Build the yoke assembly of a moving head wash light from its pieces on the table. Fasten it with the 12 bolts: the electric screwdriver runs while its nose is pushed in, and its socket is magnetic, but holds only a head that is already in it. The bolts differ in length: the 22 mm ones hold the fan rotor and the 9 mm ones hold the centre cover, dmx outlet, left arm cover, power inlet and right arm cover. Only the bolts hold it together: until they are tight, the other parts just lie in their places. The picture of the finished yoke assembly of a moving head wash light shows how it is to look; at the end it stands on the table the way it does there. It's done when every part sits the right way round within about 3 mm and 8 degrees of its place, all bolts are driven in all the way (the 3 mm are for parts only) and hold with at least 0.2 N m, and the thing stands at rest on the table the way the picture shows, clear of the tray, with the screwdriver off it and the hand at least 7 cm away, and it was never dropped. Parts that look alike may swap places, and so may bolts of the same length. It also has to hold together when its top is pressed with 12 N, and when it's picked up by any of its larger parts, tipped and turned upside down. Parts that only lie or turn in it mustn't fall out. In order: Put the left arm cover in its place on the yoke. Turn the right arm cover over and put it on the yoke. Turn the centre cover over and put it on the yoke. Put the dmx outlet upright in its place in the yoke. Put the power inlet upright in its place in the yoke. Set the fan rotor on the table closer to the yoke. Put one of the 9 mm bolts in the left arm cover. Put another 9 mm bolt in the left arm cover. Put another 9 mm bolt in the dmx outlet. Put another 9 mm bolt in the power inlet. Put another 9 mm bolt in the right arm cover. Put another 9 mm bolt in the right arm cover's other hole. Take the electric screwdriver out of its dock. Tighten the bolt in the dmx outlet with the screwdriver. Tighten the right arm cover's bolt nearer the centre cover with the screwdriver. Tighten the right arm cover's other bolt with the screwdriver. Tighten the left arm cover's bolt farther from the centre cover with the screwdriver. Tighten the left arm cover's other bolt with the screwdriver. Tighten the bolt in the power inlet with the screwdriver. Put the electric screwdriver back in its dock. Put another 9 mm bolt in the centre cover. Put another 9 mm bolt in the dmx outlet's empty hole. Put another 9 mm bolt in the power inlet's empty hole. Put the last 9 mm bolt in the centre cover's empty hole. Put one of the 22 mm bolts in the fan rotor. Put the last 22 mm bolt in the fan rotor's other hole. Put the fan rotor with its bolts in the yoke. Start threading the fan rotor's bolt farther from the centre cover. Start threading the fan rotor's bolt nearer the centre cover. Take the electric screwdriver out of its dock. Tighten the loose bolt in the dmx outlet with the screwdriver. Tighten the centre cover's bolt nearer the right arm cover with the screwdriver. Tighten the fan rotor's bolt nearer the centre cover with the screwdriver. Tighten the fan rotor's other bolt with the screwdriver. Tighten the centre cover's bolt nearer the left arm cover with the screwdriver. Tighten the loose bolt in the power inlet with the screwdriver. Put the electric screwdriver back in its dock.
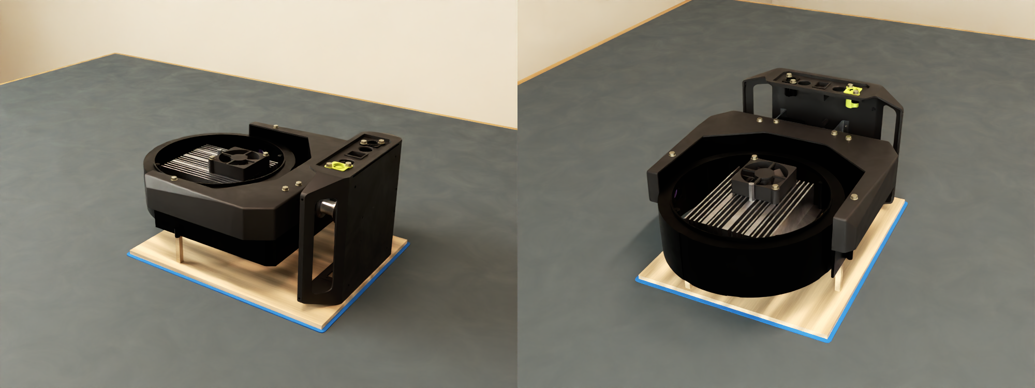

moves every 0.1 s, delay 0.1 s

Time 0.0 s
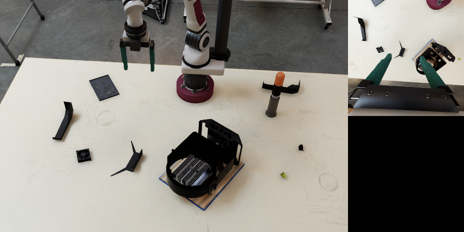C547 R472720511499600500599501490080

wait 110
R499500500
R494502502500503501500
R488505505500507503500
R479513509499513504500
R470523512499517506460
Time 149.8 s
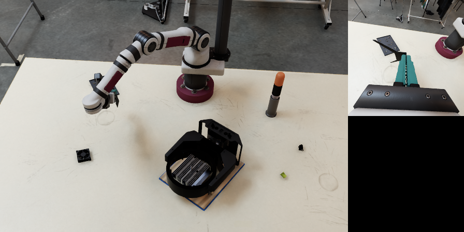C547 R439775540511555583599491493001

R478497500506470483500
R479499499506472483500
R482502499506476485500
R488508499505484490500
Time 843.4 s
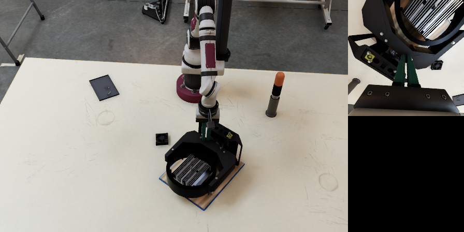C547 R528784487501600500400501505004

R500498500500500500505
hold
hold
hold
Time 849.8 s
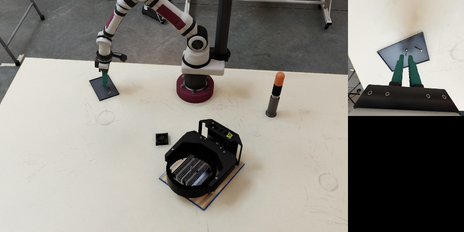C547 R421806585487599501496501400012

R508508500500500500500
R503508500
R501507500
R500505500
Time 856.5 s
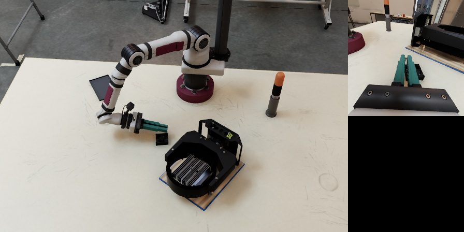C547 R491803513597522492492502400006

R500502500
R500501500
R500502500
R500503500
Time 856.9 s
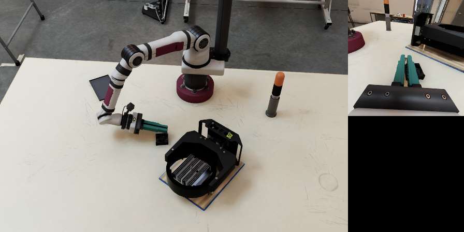C547 R491804513597522492492501400006

R500504500
R500505500
R500505500
R499505500
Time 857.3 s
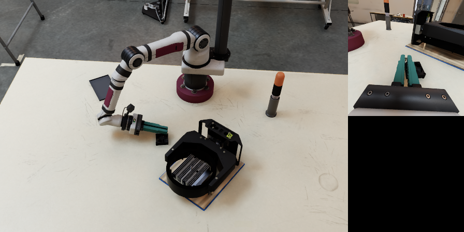C547 R491806513597522492492502400006

R499505500
R500503500
hold
hold
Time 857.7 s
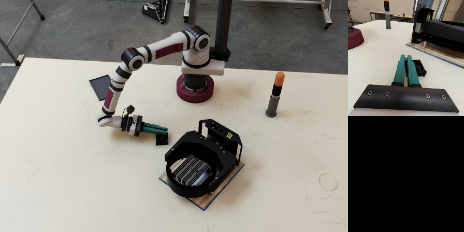C547 R491807513597522492492501400006

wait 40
R500500500500500500515
R500500500500500500506
hold
R500497500
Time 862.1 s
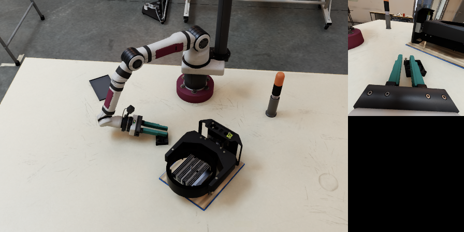C547 R491807513597522492492502400013

R500492500
R496489504502501502500
R490488509504503505500
R481492518508506510500
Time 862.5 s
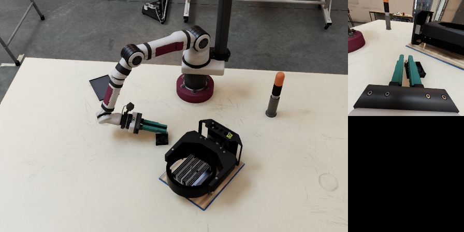C547 R491805514597523492491502400012

R471499527511509514488
R464504532513512517500
R461506534514513518500
R460506535515513518500
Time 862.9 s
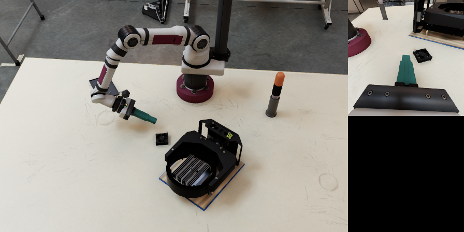C547 R477803526587546483473515405000

R461505535514513518500
R461504536514514519500
R461503537514514519500
R461502537514513519500
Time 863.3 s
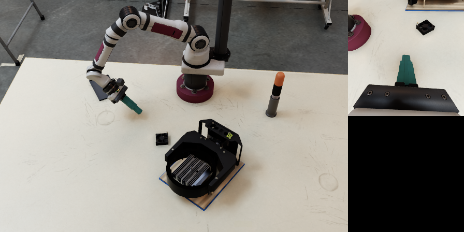C547 R461805541567571478449522417000

R461501538515512519500
R461500539515512519500
R461500539515512519500
R460500540514513519500
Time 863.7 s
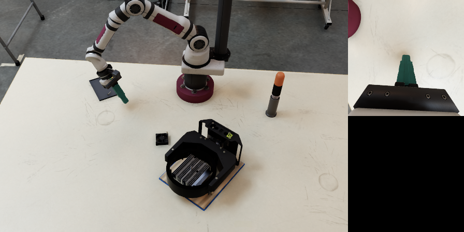C547 R445805557542589484429521433000

R459499541514513520500
R461499538513513520500
R464499534511513519500
R472500526508510515500
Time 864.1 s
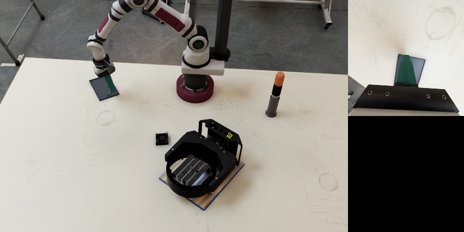C547 R429805573514599495413510451000

R481503517505506511500
R490504509503503506500
R496502504
R498501501501500501500
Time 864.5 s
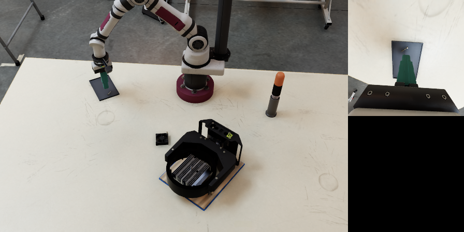C547 R422805579501600500409501459000

R499500500
R500500500
hold
hold
hold
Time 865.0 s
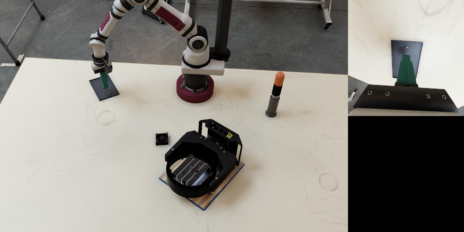C547 R422805580500600501409501459000

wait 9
R501501497
R504503490
R507504484
R510505480
R508506482
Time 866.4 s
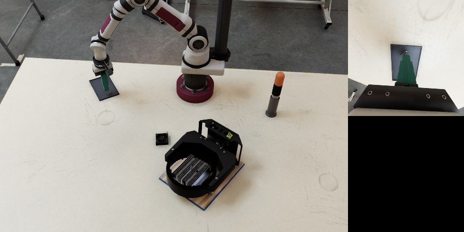C547 R423806577500600501409501459000

R505508489
R502508496
R500507499
R500505501
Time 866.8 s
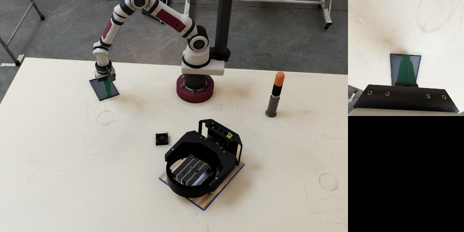C547 R426810571500600501409501459000

R499502503
R498500504
R498500504
R498500504
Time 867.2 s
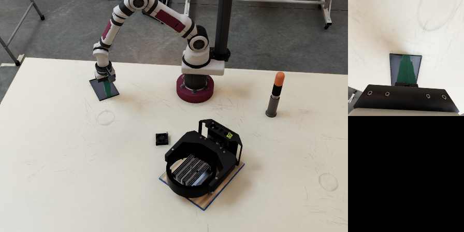C547 R425811572500600501409501459000

R498500503
R499497503
R499493503
R497491507
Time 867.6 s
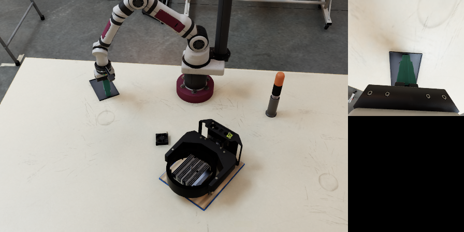C547 R424810573500600501409501459000

R493491515
R491492520
R492494518
R495496513
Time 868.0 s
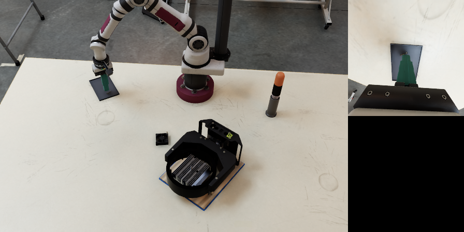C547 R422807579500600501409501459000

R497498507
hold
R500500500
hold
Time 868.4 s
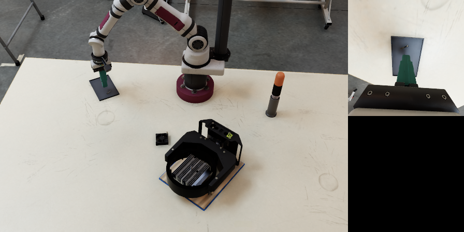C547 R420806582500600501409501459000

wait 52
R500500500500501500500
R501498500501507500500
R503497500501514500514
R505498500502524499510
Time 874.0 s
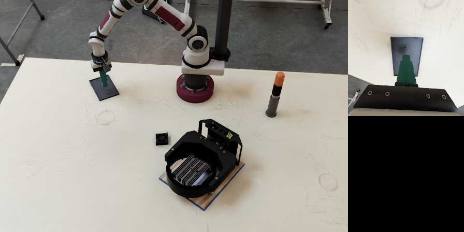C547 R421805582500600502406501465000

R506499501504532499500
R507500501505536499500
R508500500505538500500
R509500500504537500500
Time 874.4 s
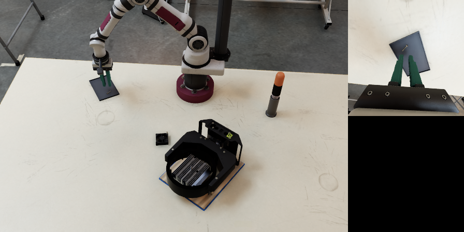C547 R423805583503600506400503504014

R510500500504534500500
R508501500504526500500
R506502500503517500500
R503502500501508500500
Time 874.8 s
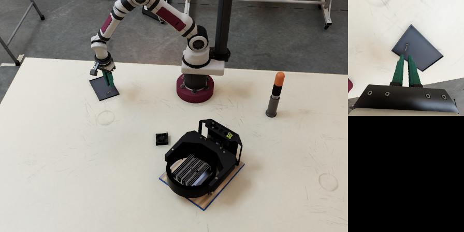C547 R427805583506599510414500550010

hold
hold
R500500500500500500500
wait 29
R498501497
R495502493500501500500
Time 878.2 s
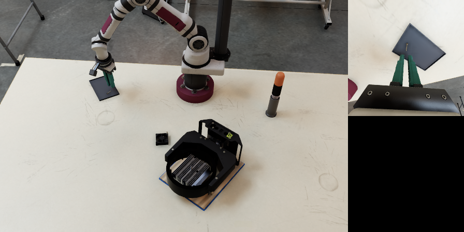C547 R428805584507599511417500556010

R492504489
R490505486500501500500
R490505486500501500500
R493506489
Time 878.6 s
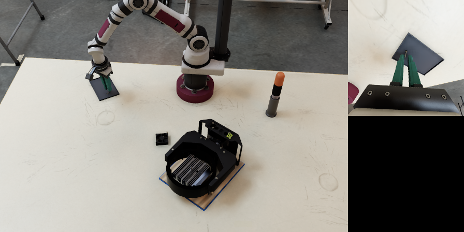C547 R424807579507599511418500557010

R496508494499501500500
R498508497
R500507499
R500505500
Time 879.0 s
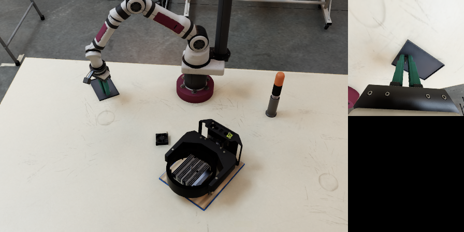C547 R422810576508599510419500558010

R500503500
hold
hold
hold
R500500500500500500490
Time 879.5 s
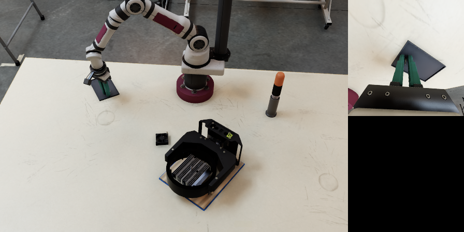C547 R423811576508599510419500558010

hold
hold
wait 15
R500496500
R500489499
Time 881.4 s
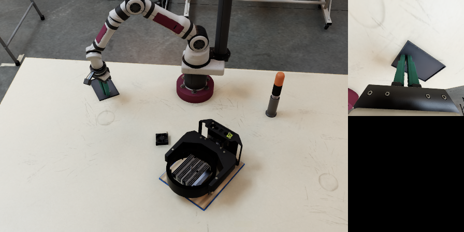C547 R423811576508599510419500558006

R506485491496494497500
R517487477489486491500
R524490466483480488500
R528494458478477486500
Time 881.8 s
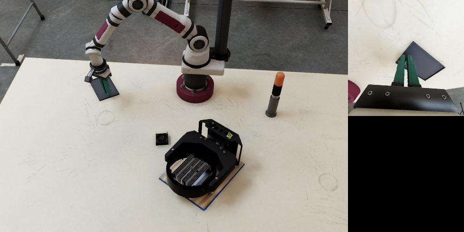C547 R425806572512599505414508550006

R530496455476475486500
R531497454474475486500
R530497454473476487500
R530497455473477488500
